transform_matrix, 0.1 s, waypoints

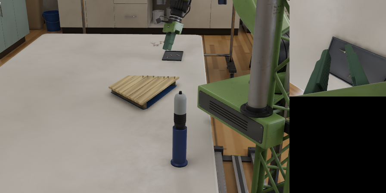R 836 -50 804, -18 42 -89, 98 -4 -21, 30. Base. Camera -818 944 1381, 81 -43 -39, -47 -88 -2
matrix: 0.121 0.976 -0.179 0.836 0.906 -0.035 0.422 -0.050 0.405 -0.214 -0.889 0.804; gripper: 0.030
base: 0.000 0.000 0.000

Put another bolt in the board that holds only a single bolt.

matrix: -0.076 0.948 -0.308 0.835 0.814 0.237 0.531 -0.049 0.576 -0.210 -0.790 0.804
base: -0.001 0.000 0.000
